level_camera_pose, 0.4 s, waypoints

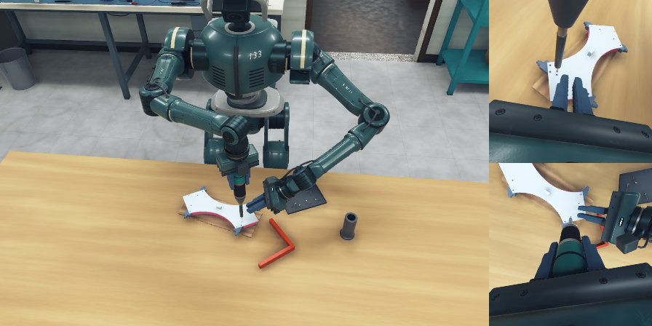R -49 891 787, 0 100 1, 93 0 38, 36. L -18 1051 816, -80 59 -6, -9 -1 100, 9. Base. Camera 1123, -3 72 70, 100 4 0
R488723447500600501593500538036 L496763454420559494491499600009 B500500500

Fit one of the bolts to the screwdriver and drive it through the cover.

R488724447500600501593500538026 L497768450424564491488499599009
